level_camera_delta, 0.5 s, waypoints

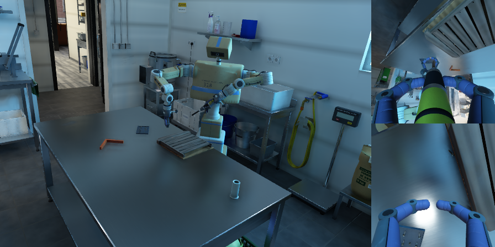R -91 829 1989, 2 100 -2, 27 -3 -96, 10, tips 0 -14 130, 0 13 131. L 185 633 1943, -74 66 9, -4 9 -100, 25, tips 0 22 130, 0 -19 130. Base. Camera 894, 3 37 93, 100 -7 0

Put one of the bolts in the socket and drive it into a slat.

R520495500495439500505t500497500i500502500 L571499486499501500486t500481490i500529479
